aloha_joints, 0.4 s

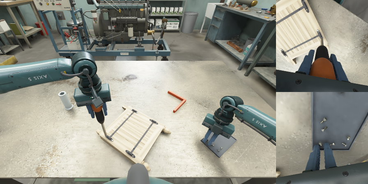R joints 38 52 -50 83 -101 91 60, 411 -327 18, -26 22 -94, -63 -77 -1, 11. L joints 88 41 -90 108 -92 89 -98, 432 152 194, -1 0 -100, -26 97 0, 37. Torso joints 405. Base. Head 0 41. Camera 114 0 581, 75 0 -66, 0 -100 0
[1.529, 0.721, -1.573, 1.880, -1.601, 1.555, -1.716, 0.34, 0.656, 0.911, -0.873, 1.440, -1.761, 1.591, 1.039, 0.10, 0.405, 0.000, 0.000, 0.000, 0.000, 0.716]

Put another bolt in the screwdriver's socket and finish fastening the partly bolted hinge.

[1.531, 0.724, -1.572, 1.879, -1.598, 1.557, -1.721, 0.25, 0.661, 0.905, -0.875, 1.425, -1.763, 1.591, 1.029, 0.07, 0.405, 0.000, 0.000, 0.000, 0.001, 0.716]
